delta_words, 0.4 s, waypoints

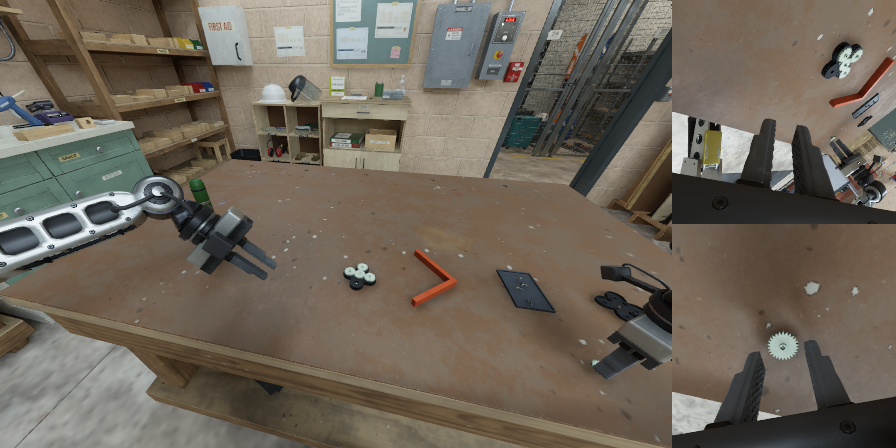R 468 409 174, 0 100 0, 95 0 31, 36. L -137 321 309, 70 71 -5, 65 -61 45, 16. Base. Camera 444, 0 57 82, 100 0 0

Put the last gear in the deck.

R right 1 down 15 close 3 B500500500
